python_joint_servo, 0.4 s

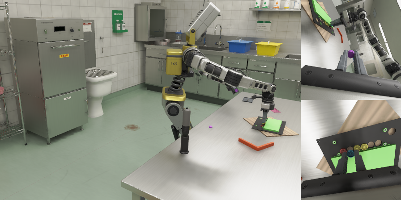R joints 73 48 -91 76 -98 74 -123, 508 -316 810, 1 0 -100, 47 88 1, 20. L joints 31 40 -56 94 -35 47 -41, 400 12 909, 0 -100 0, -51 0 86, 18. Torso joints 407. Base. Camera -139 -1923 1443, -5 95 -31, 100 5 2
right.servo_j([1.278, 0.844, -1.587, 1.321, -1.705, 1.286, -2.154])
right.gripper.move(0.020)
left.servo_j([0.538, 0.706, -0.985, 1.635, -0.605, 0.825, -0.722])
left.gripper.move(0.018)
torso.move(0.407)
base.move(0.000, 0.000, 0.000)

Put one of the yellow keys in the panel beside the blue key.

right.servo_j([1.249, 0.834, -1.594, 1.299, -1.714, 1.253, -2.161])
right.gripper.move(0.018)
left.gripper.move(0.015)
